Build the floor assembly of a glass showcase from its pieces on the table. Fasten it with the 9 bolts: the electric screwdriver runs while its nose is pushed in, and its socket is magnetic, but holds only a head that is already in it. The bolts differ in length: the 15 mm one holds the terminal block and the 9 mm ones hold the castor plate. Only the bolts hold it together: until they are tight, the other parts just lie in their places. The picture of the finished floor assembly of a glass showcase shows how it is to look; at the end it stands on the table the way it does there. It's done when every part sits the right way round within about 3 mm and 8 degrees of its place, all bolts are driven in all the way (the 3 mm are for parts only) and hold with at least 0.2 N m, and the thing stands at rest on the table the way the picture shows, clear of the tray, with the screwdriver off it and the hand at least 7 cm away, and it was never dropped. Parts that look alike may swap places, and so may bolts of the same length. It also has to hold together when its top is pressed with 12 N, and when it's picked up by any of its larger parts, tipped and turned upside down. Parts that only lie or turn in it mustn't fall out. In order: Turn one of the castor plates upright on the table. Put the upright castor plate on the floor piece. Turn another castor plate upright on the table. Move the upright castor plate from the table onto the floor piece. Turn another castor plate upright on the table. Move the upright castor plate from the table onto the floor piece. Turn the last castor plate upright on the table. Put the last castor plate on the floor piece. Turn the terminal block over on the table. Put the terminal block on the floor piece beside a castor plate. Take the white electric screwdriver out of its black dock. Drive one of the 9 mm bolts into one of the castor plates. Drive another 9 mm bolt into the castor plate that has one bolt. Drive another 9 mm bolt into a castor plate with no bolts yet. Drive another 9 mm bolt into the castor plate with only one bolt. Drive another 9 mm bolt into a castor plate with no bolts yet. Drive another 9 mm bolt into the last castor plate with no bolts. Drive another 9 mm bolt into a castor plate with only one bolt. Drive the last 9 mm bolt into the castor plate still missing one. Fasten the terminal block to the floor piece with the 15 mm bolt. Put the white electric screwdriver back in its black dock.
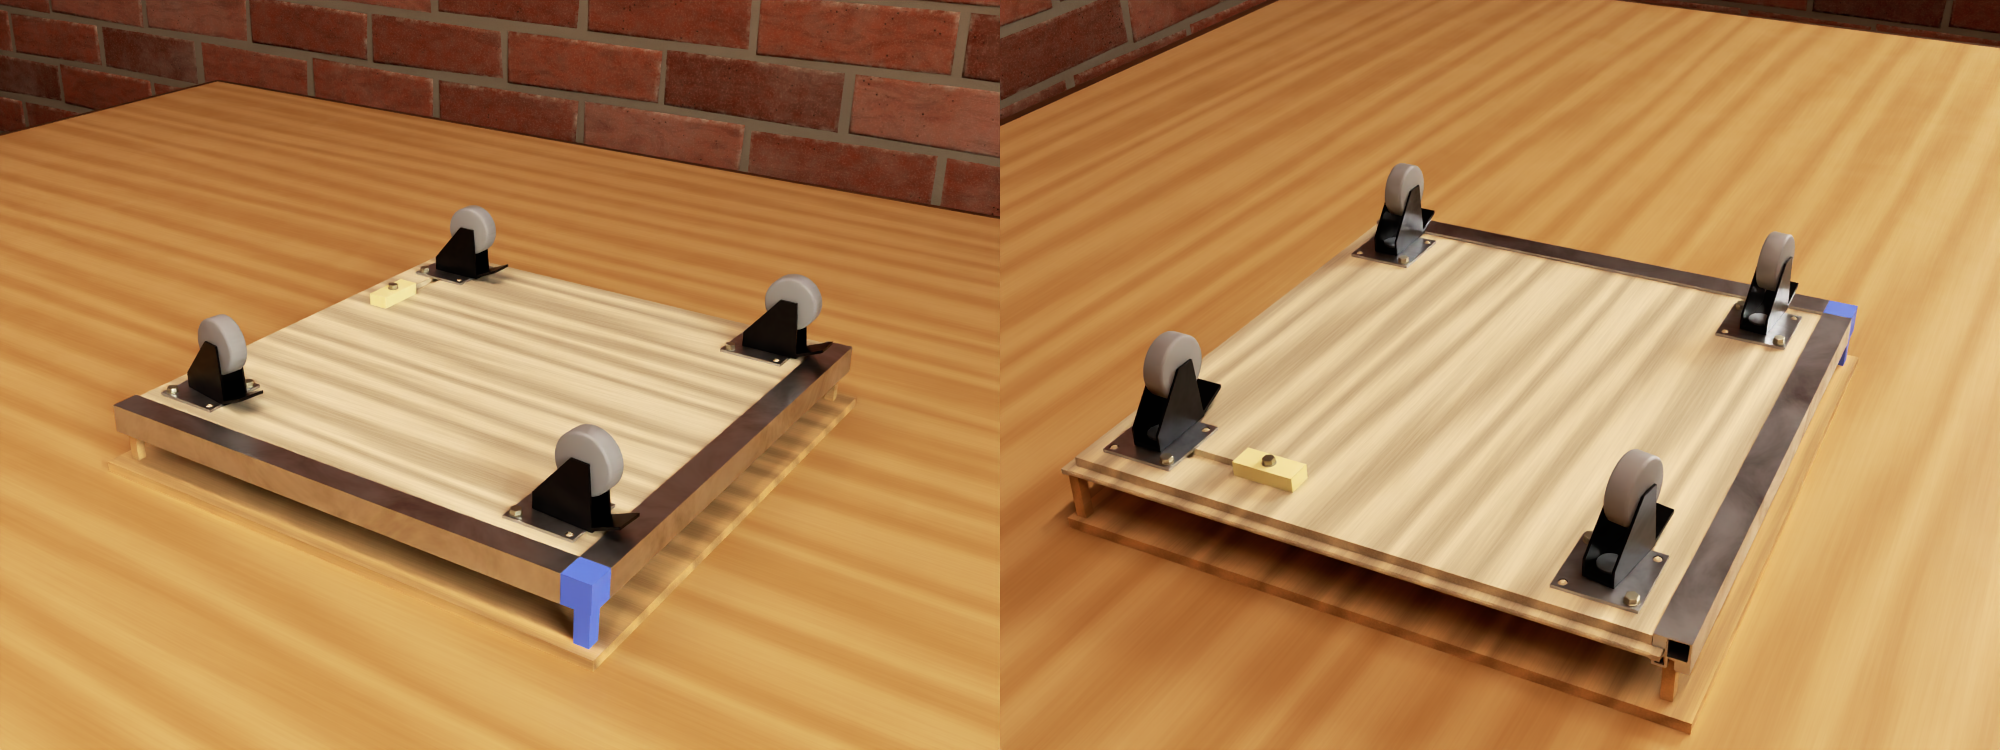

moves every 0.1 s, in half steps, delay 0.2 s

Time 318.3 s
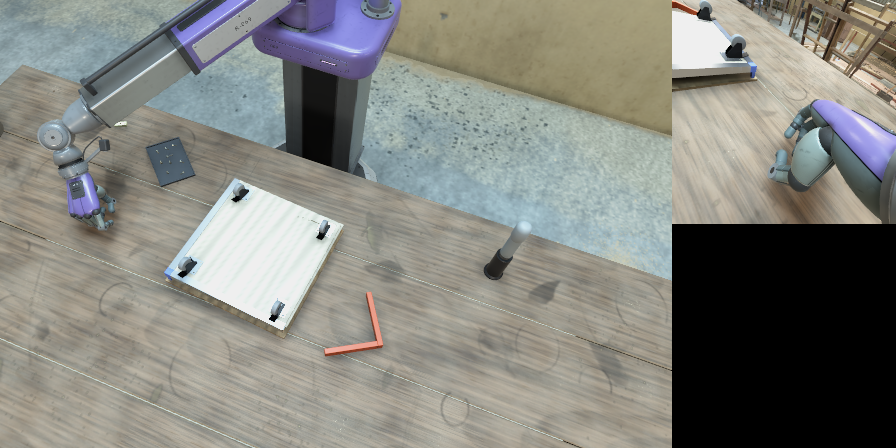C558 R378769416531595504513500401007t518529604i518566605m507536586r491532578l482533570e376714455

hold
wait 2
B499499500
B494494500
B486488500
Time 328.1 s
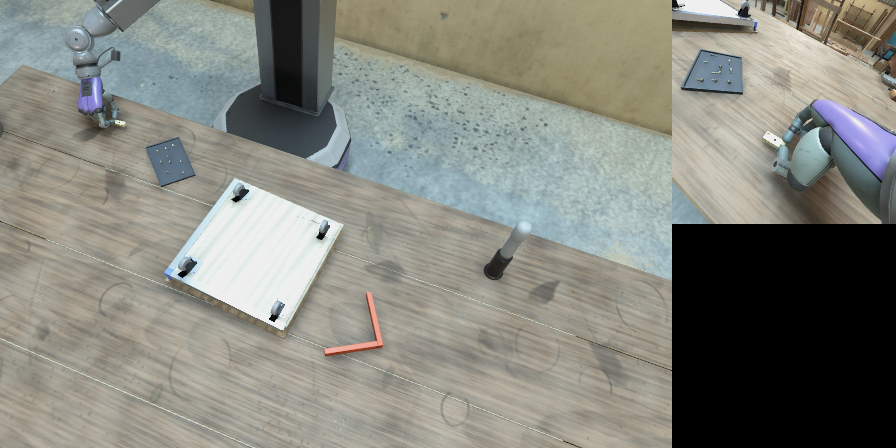C558 R358775503531595494482500402000t518536605i519557604m507533570r492528564l483531557e362719548

R504500502501528508500
R504500500506516519500
R504500498512506529500
R506494497513502533500
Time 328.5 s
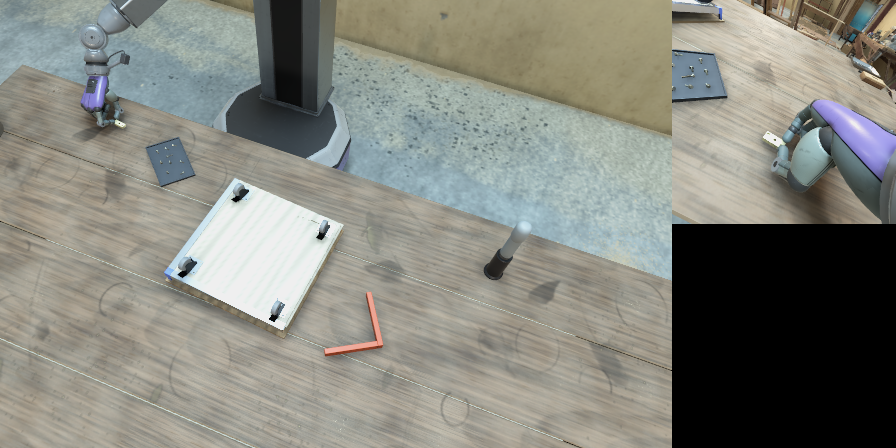C558 R358775503523597491463500407000t518536605i519557604m507533570r492528564l483531557e371718550

R508490499515500533500
R508490499515500533500
R508490497513498535500
R508490497513498535500
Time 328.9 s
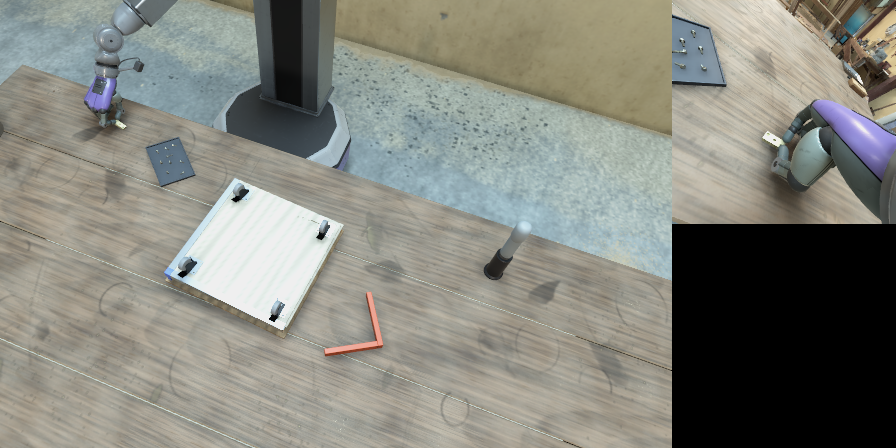C558 R359774503499600501461501408000t518536604i519557604m507533570r492528564l483531557e383714546

R510492499515500533500
R510492499513500533500
R510492497513500533500
R508494497513500533500
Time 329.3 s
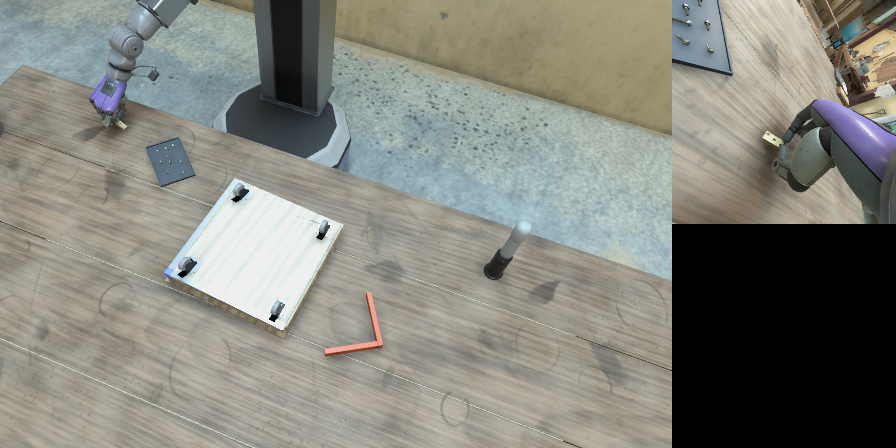C558 R360772502474596511462501408000t518536604i519557604m507533570r492528564l483531557e394713542

R508496497515500533500
R508496497515500533500
R508496499515500533500
R508496499513500533500
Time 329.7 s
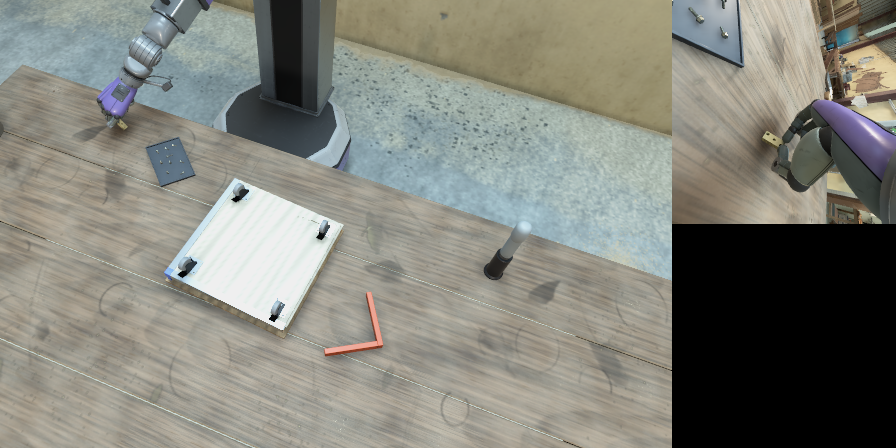C558 R361771502452585521462501408000t518537604i519556604m507533570r492528564l483531557e405716538

R508496497513498535500
R510498497513498535500
R510498497515500533500
R512500497513500533500
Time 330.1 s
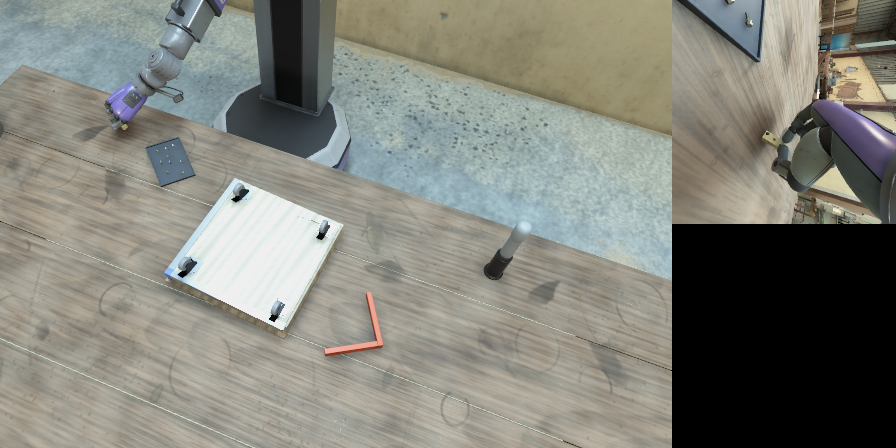C558 R362770501433568528462500408000t518537604i519556604m507533570r492528564l483531557e414721534

R512500499511500531500
R510504499506500519500
R506508499
Ri501495497
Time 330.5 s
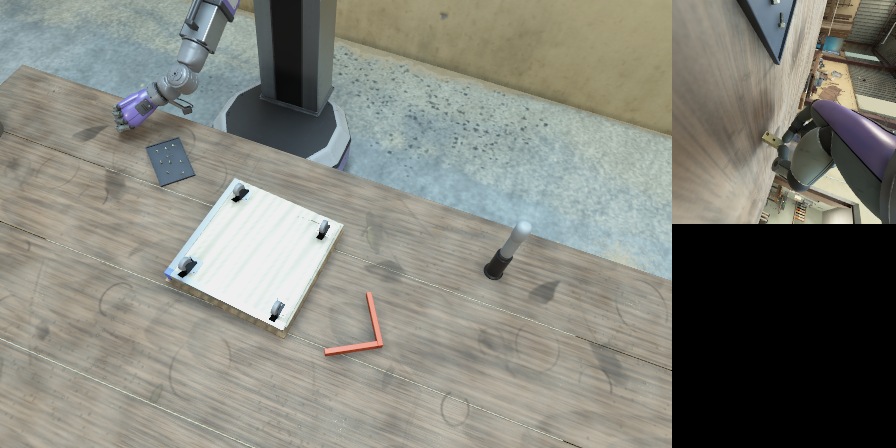C558 R364769501420551533462500408000t517537604i519556604m507533570r492528564l483531557e421728531

hold
hold
hold
R498504502500500500500
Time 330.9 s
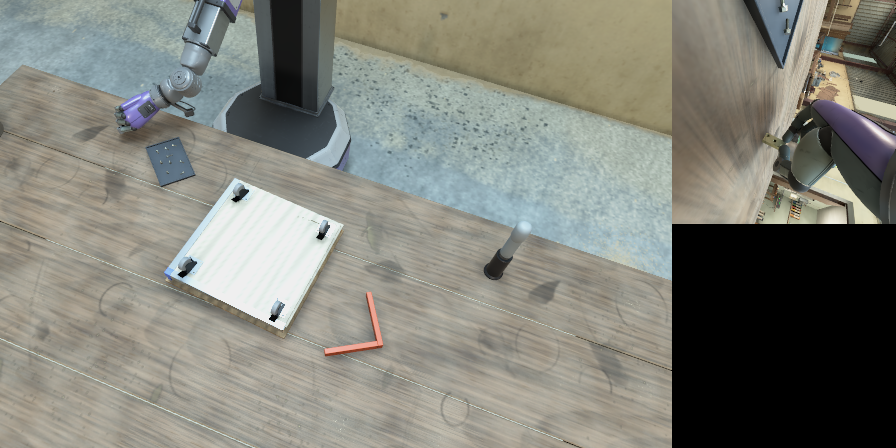C558 R365770500420550533462500408000t516538603i519557604m507533570r492528564l483531557e422729531

Rt501502499i501496498r500500499
Rt501500500i500499500r500500499
Rt500499500i500501500r499500500
Rr499500500
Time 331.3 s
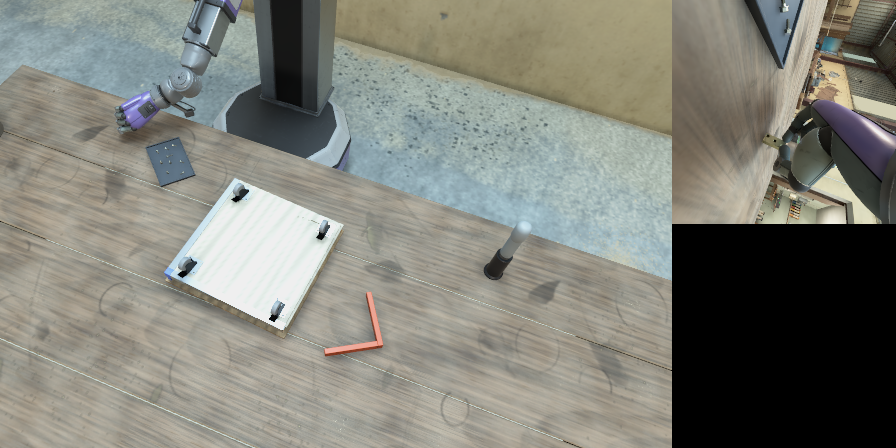C558 R365770500420550533462500408000t516538603i519557605m507533570r492528564l483531557e422729531

Rt500498500i500501500r500500499
Rt500496501i499504501m500500504r500500503l500499504
Rt501493502i499507501m500500507l499500505
Rt501493501i499507500m500502511r500501509l499501509
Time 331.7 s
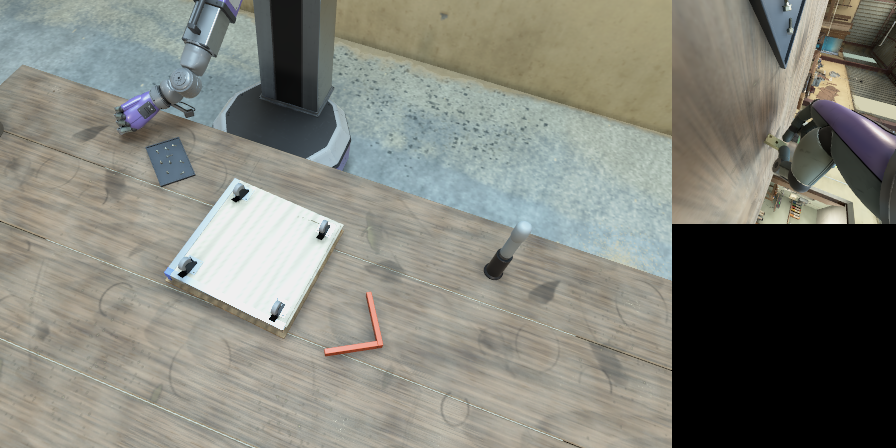C558 R364771500420550533462500408000t516535604i519559605m507533571r492528565l483531557e422729531

Rt501496500m500502507r500501506l500501508
Rm500501505l500501504
Ri500501500m499501503r500501503l500501502
Rm499501503r500501503l500501502
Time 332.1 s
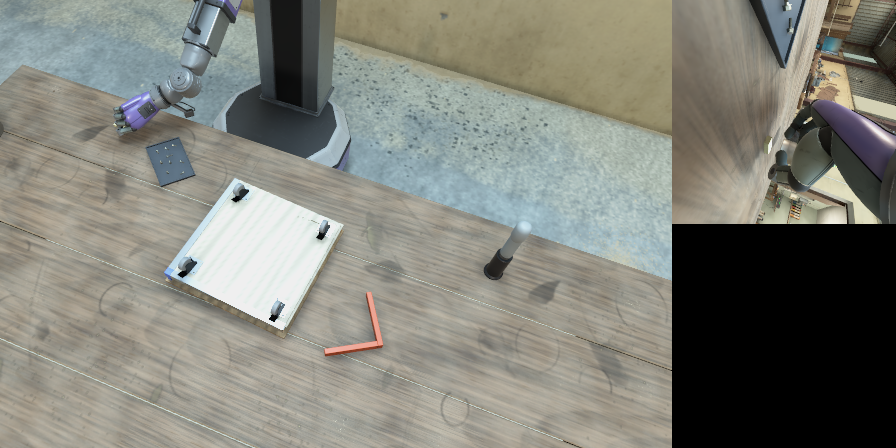C558 R364771501420550533462500408006t517529604i518566605m507534582r492530573l482532566e421729531

Rm500501503r500501503
Rm500501503r500501503l500500504
Rm500501503
Rm500501502
R502496502
R504492500
R510484499
R519472494
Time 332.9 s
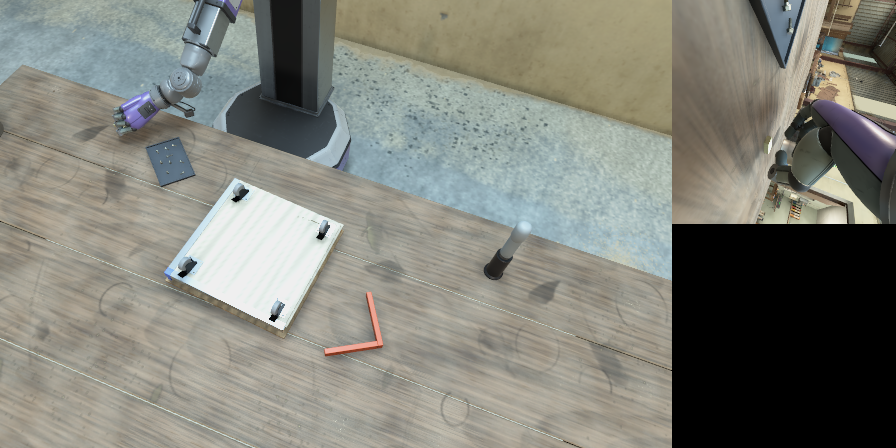C558 R365770501420550533462500408007t517529604i518567605m507536586r492531578l482532571e422729531

R523456492
R521442494
R514440497
R506452501
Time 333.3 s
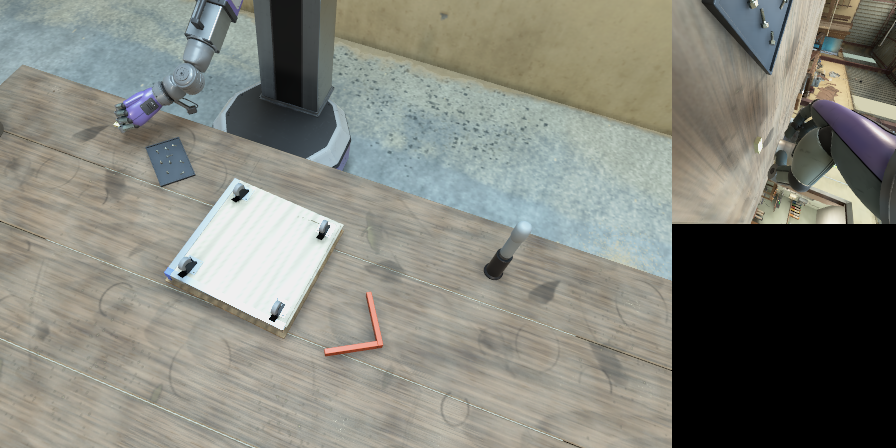C558 R369763499420550533462500408007t517529604i518567605m507536586r492531578l482532571e426721530

R500468502
R500484502
hold
hold
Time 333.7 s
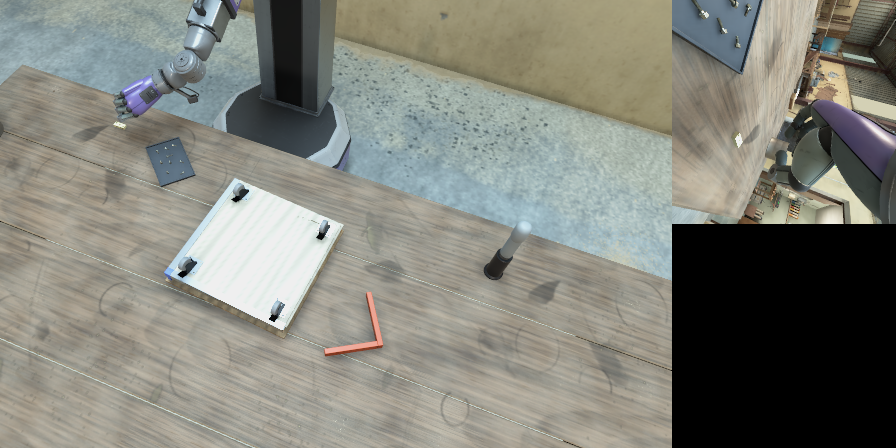C558 R370754499420550533462500408007t517529604i518567605m507536586r492531578l482532571e427715531

hold
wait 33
R496500502500502496500
R492502503501504492500
R488504505502508482500
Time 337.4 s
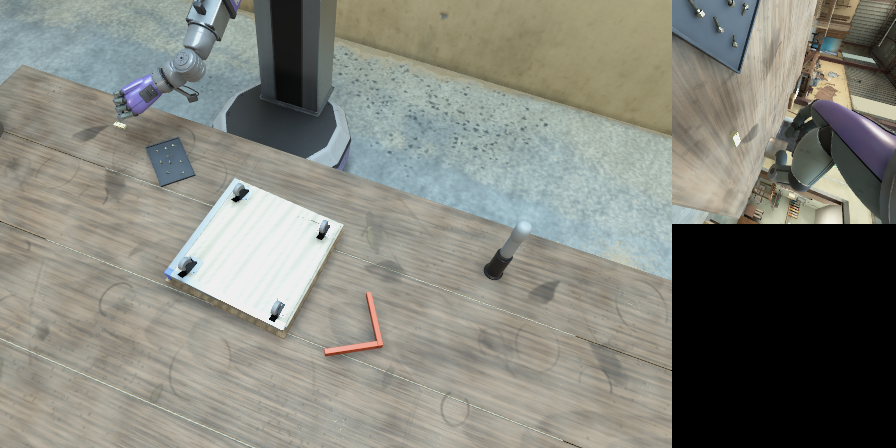C558 R370754499420551533462500408007t517529604i518567605m507536586r492531578l482532571e426715530

R481506506502514474500
R477508506503514468500
R477508506501512466500
R477508508499512464500
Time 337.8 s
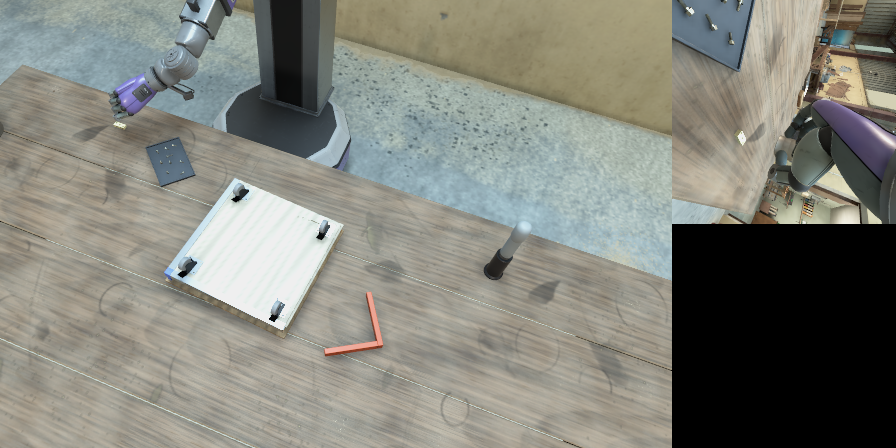C558 R367756500431561539455507411007t517529604i518567605m507536586r492531578l482532571e420710527

R477510508497510464500
R475510508495508463500
R475510510493506463500
R477510510491504463500
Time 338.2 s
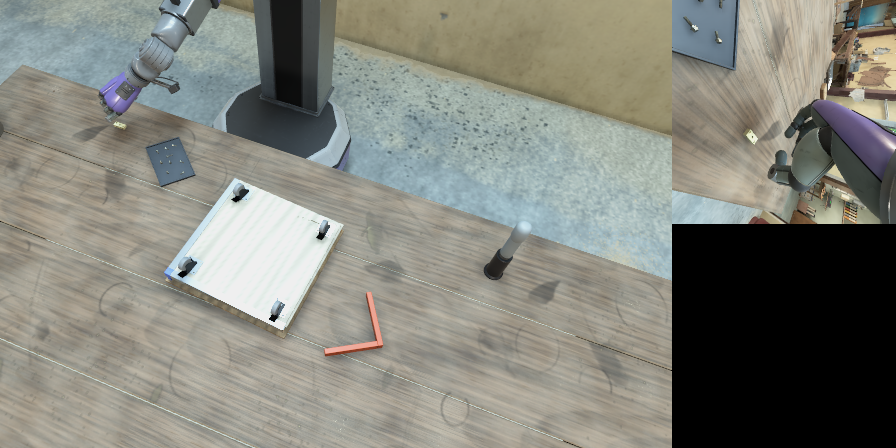C558 R363759501453577543452519414007t517529604i518567605m507536586r492531578l482532571e407704526

R477510510489504463500
R477510510487502465500
R477510510485502467500
R477508512483502466500
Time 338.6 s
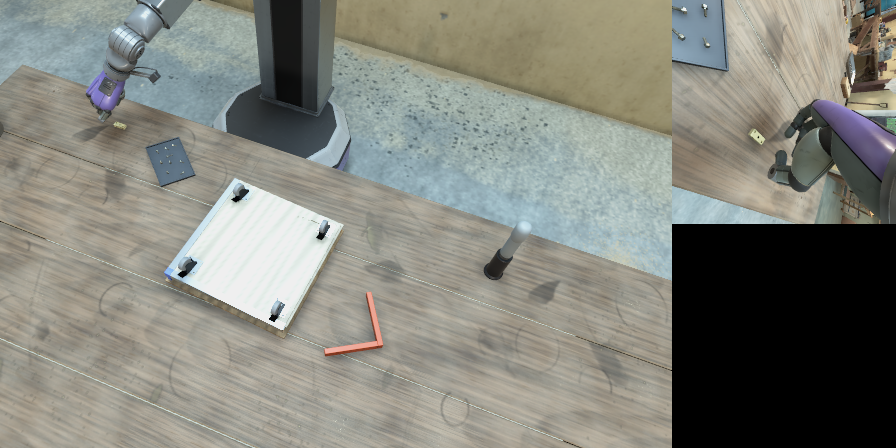C558 R359762503477589539456526414007t517529604i518567605m507536586r492531578l482532571e392702529

R479508512481500466500
R479510510477500468500
R481512510476500472500
R481512512474500474500
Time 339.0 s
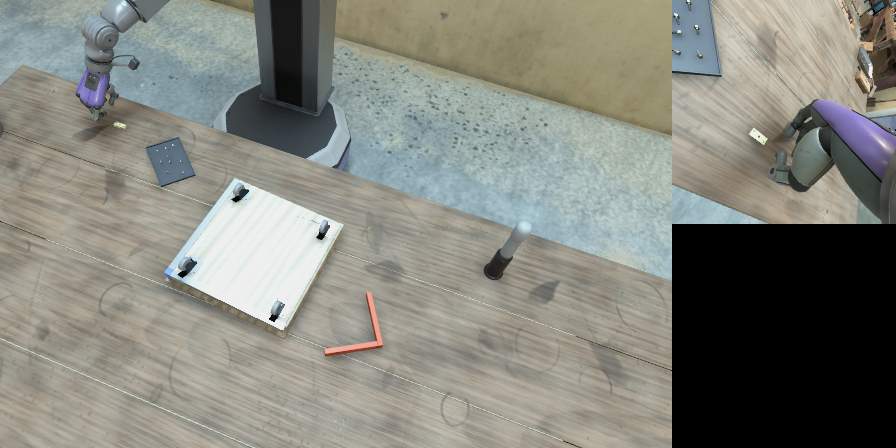C558 R356764505500596526462524411007t517529604i518567605m507536586r492531578l482532571e377703537

R479512512472502476500
R477512512470502477500
R479510510470502479500
R483508511473502484500
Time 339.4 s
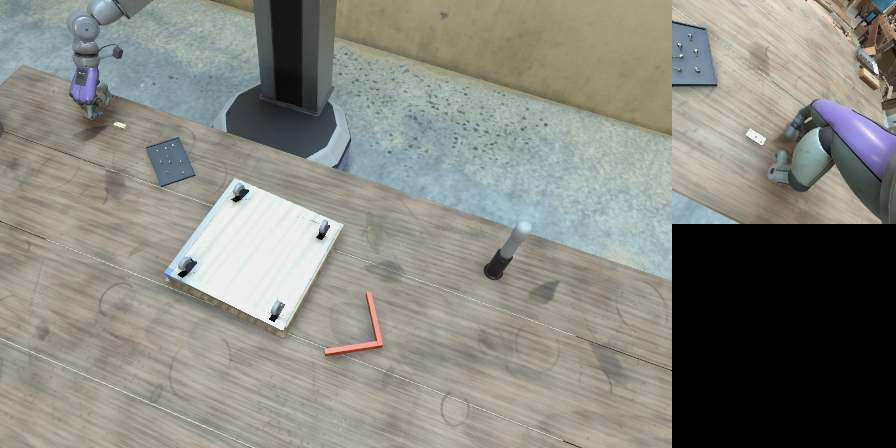C558 R352767506519598507465513407007t517529604i518567605m507536586r492531578l482532571e366708547

R489508509481502488500
R496504506489502493500
hold
hold
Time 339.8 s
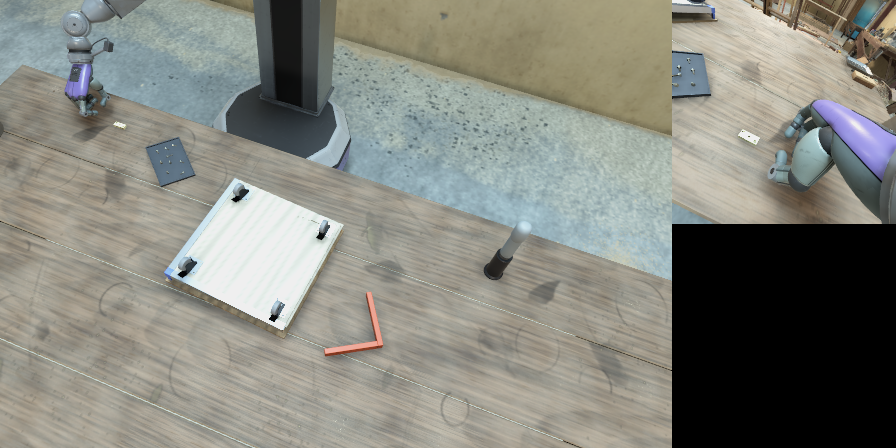C558 R349769507529595490465501406007t517529604i518567605m507536586r492531578l482532571e360714553

hold
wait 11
R502500500
R508504497
R519506492
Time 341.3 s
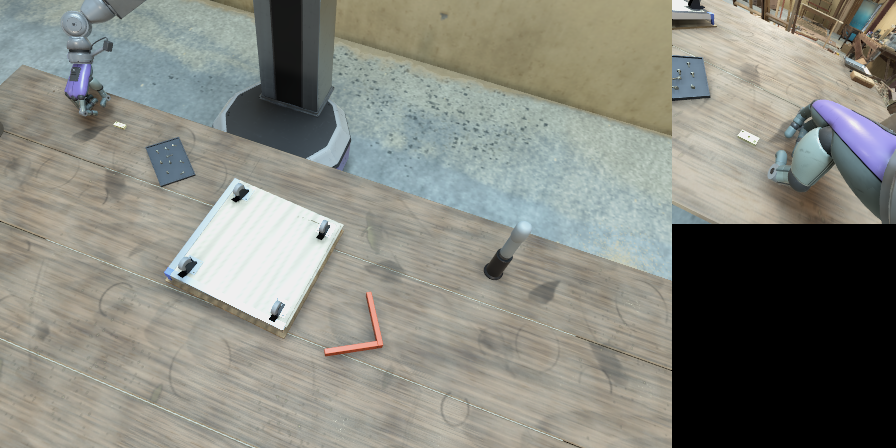C558 R349769507529595489465500406007t517529604i518567605m507536586r492531578l482532571e360714554

R529510484
R534514483
R529522486
R521524494
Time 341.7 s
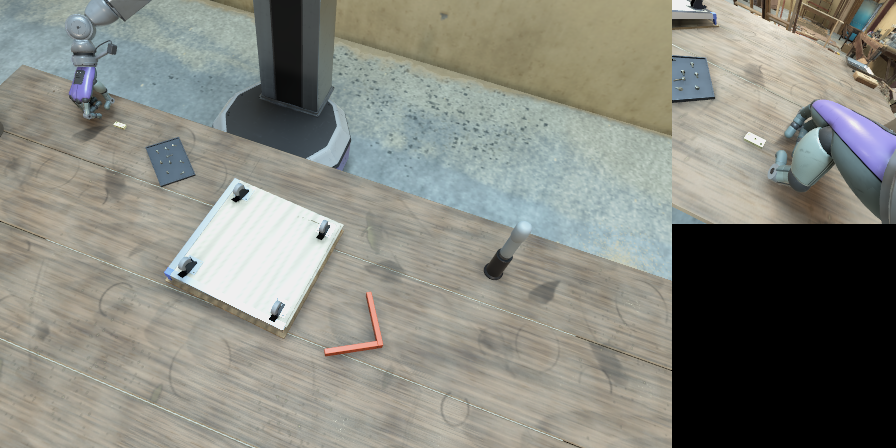C558 R354771505529595489465500406007t517529604i518567605m507536586r492531578l482532571e365716551

R514524497
R508518499
R504510500
R502504500
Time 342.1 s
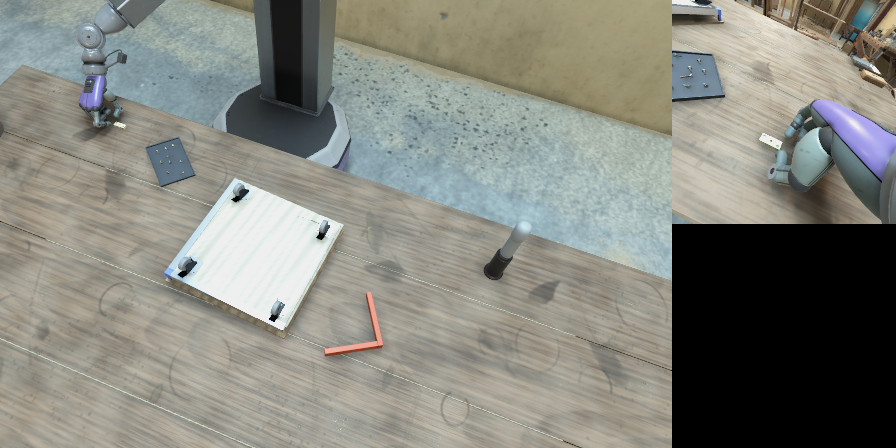C558 R358776503529595489465500406007t517529604i518567605m507536586r492531578l482532571e367720550

hold
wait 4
Rt500504500i500497500
Rt500505500i500495500
hold
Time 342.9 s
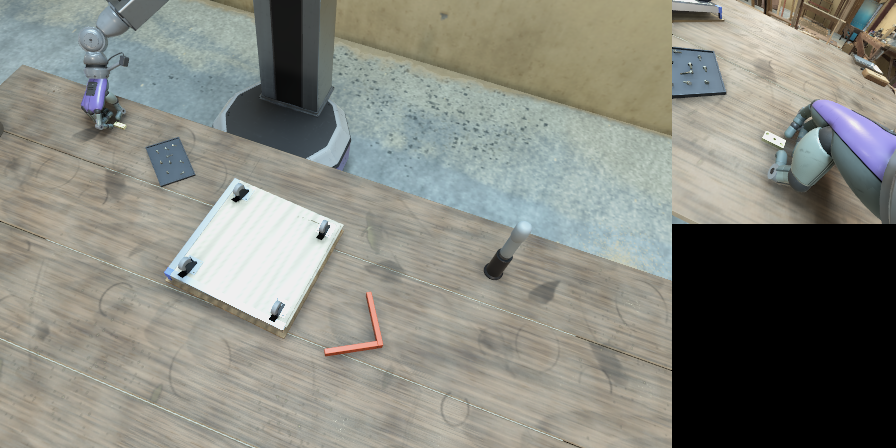C558 R358777503529595489465500406007t517529604i518567605m507536586r492531578l482532571e368721550

Ri501495499
Rt500501500i501495499
Rt500502500i501495499
Rt500503500i501495499
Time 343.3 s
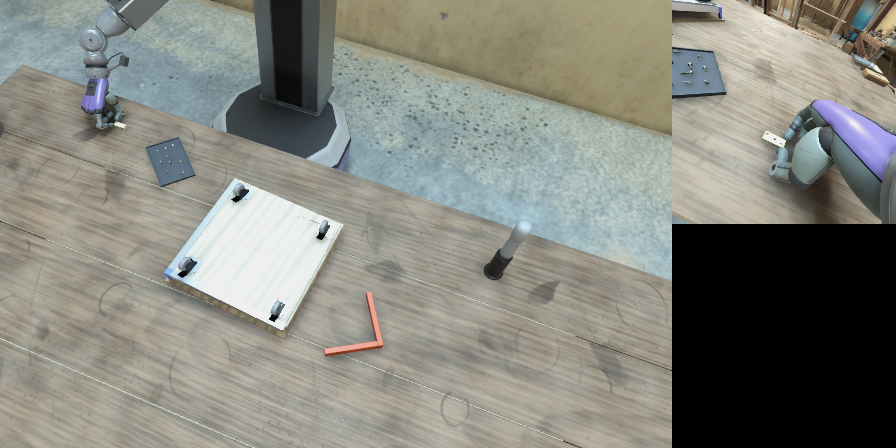C558 R358777503529595489465500406000t517534604i519561605m507536586r492531578l482532571e368721550

Rt500502499i500499499
Rt500501498i500498498m500500499r500500499l500500499
Rt501502497i501497498m500499496r500499496l501499497
Rm500498496l501499496
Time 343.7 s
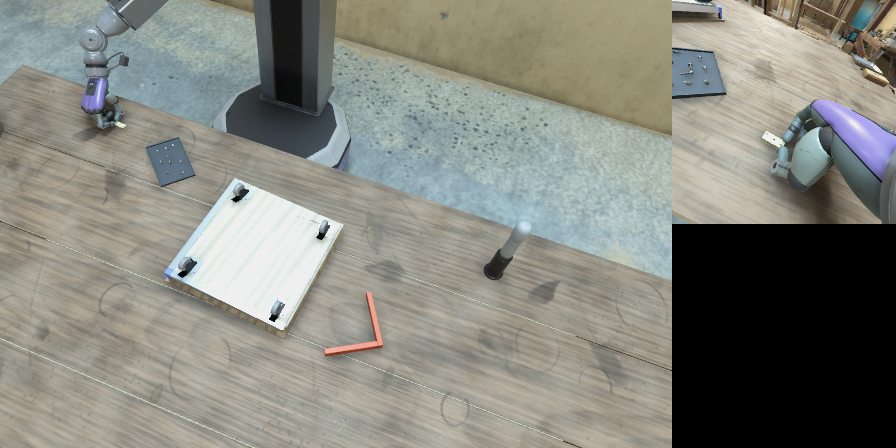C558 R358777503529595489465500406000t517535604i519557603m507536586r492531578l482532570e368721550

Rt501504498i501495498m500498496r500499496l502499496
Rt500504498m500498496r500499496l502500496
R502500500m500499496r500499496l501500496
Rm500499496r500499496l501499496
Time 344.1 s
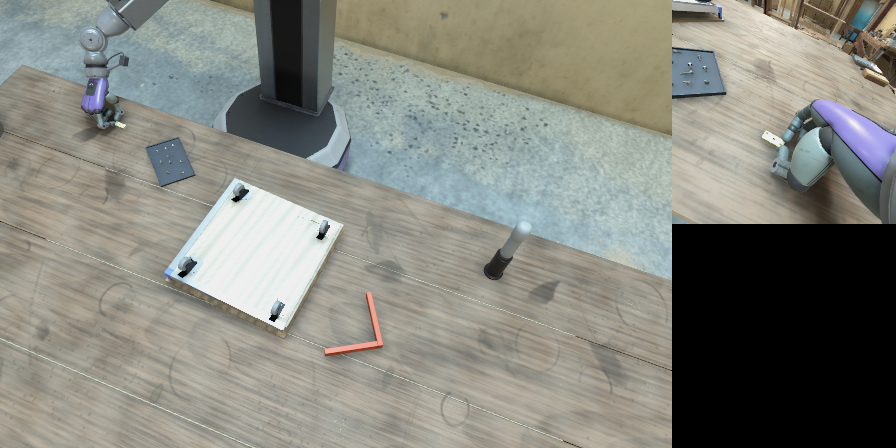C558 R358777503529595489465500406000t518536604i520557604m507534581r492530573l483531565e368721550

Rm500499496r500499496l501499496
Rm500499496r500499496l501500496
Rm500499496r500499496
Rm500499496r500500496l500500498
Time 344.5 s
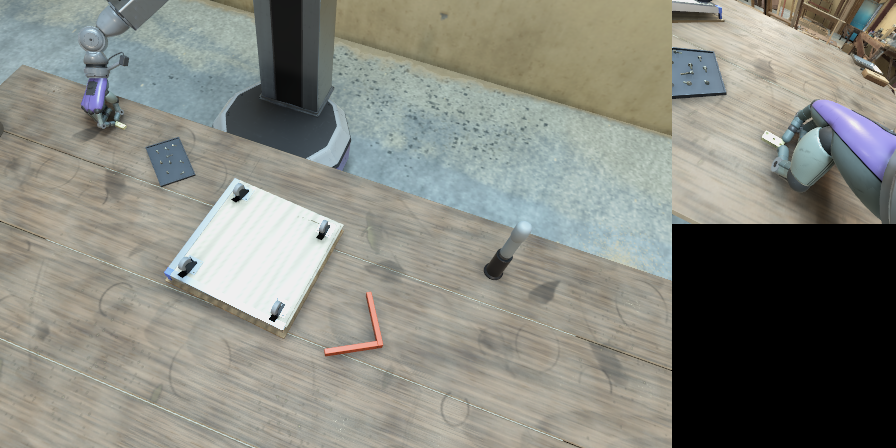C558 R358777503529595489465500406000t518536604i520557604m507532576r492528569l484530560e368721550

R502500500501500506500m500500496l500500499
R504494498505500516500r500500497l500501499
R506488499510500525500m500501498
R506486499513500531500i501494496r500501498
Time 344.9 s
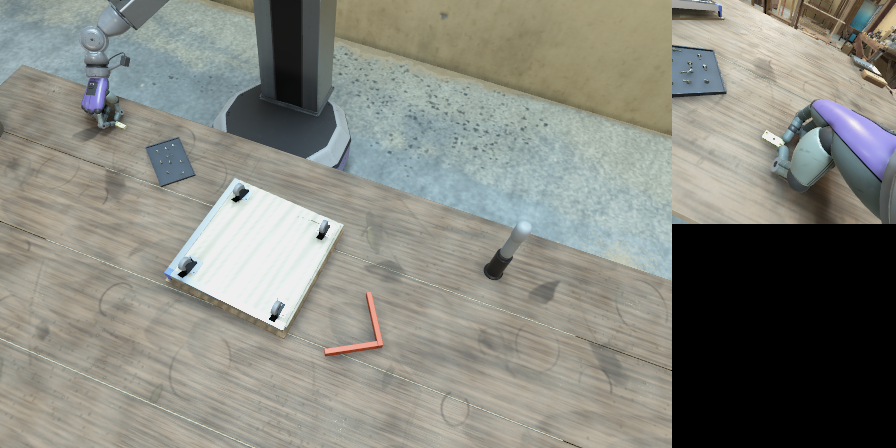C558 R358777503524597491465500406000t518536604i520557604m507532571r492528565l484531557e370720550

R506486499513500535500m500500499r500501498
R506488499513500535500
R506488499513500535500
R508490499513500535500
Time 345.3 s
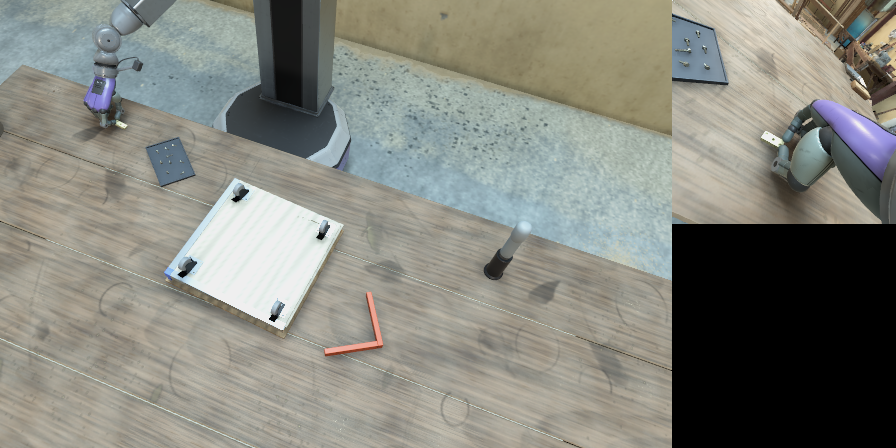C558 R358775503500600501464501407000t518537604i520557604m507532570r492529564l484531557e381715547

R508490499513500535500
R508492497513500535500
R508492497513500535500
R510494497513500533500
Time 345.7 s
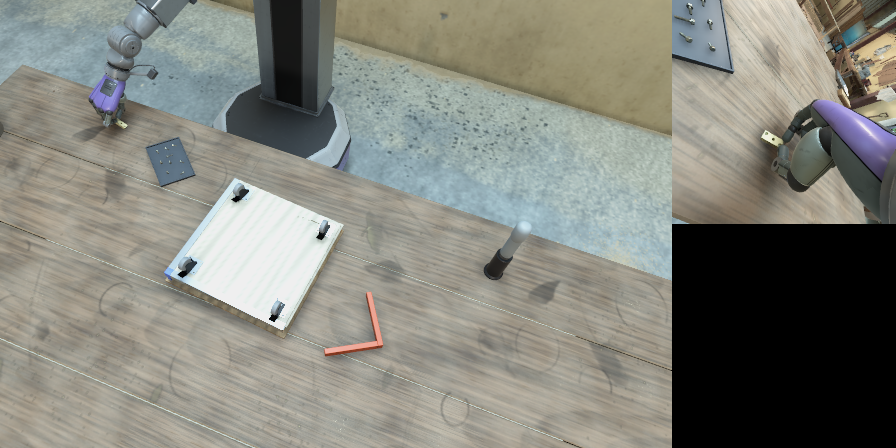C558 R359773503474596510464500407000t518537604i520557603m507532570r492529564l484531557e393714543

R512494497515500535500
R512494497515500535500
R510494497513500535500
R510496499513498535500
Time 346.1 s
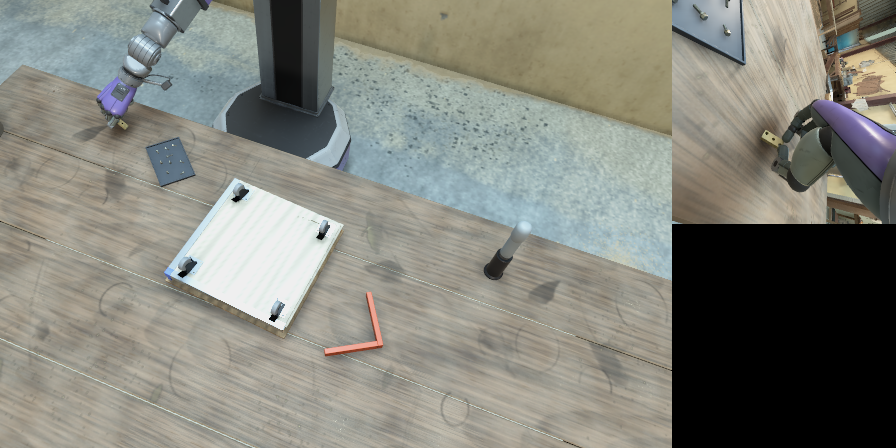C558 R360771502451585520464501407000t518537604i520556603m507532570r492529564l484531557e404716539

R510498497513498535500
R510498497513500535500
R510500497513500535500
R510500497513500535500
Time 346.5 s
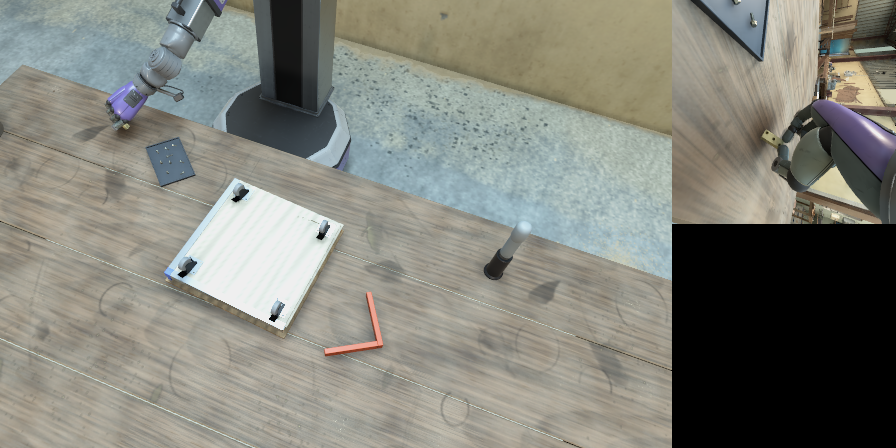C558 R362770502431568527464501407000t518537604i520556603m507532570r492529564l484531557e414721535

R510502497509500531500
R510506497505500516500
R506508499i500496498
R502506502502500500500
